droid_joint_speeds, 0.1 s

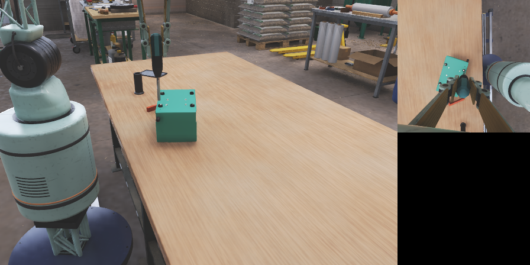R joints 86 -3 134 1 48 -101, 63 -395 317, 1 0 -100, -25 97 0, 33. Torso joints 15. Base. Camera -928 -573 538, 89 4 -46, 5 -100 0

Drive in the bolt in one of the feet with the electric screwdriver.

[0.00, 0.00, 0.00, 0.00, 0.00, 0.00, 0.89, 0.000, 0.000, 0.000, 0.00]
